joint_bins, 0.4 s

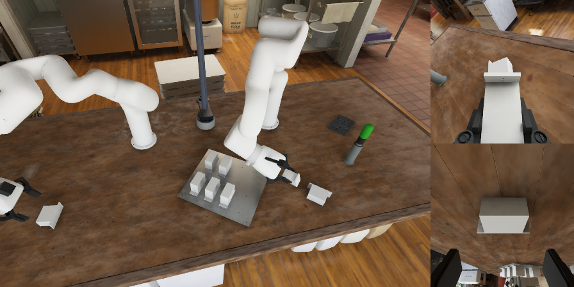R joints -33 43 -34 85 40 90 22, 410 -716 856, 8 54 -84, -99 15 0, 89. L joints 42 17 -4 131 -67 69 114, 492 230 868, 45 75 -48, 60 -65 -46, 32. Camera 989 -172 1624, -68 16 -71, 22 98 0

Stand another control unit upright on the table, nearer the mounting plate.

128 128 128 128 128 128 128 254 118 136 135 103 173 143 42 0
